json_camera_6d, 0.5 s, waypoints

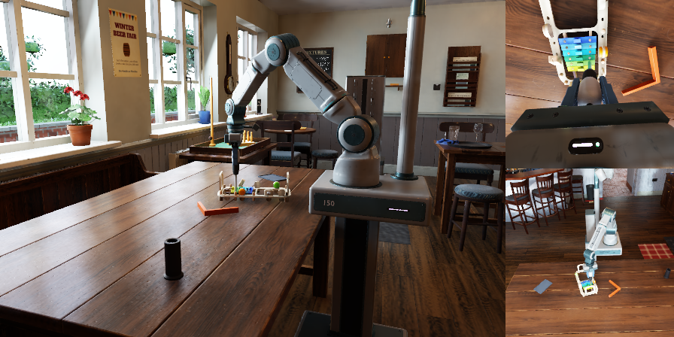R -71 -30 1606, -1 98 19, -4 19 -98, 34. Base. Camera 444, 0 -98 -19
{"arm": {"position": [-0.071, -0.030, 1.606], "rotation": [0.999, 0.014, -0.038, -0.040, 0.192, -0.981], "gripper": 0.034}, "base": [0.000, 0.000, 0.000]}

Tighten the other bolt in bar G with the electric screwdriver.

{"arm": {"position": [-0.072, -0.030, 1.606], "rotation": [0.999, 0.012, -0.039, -0.041, 0.194, -0.980], "gripper": 0.000}, "base": [0.000, 0.000, 0.000]}
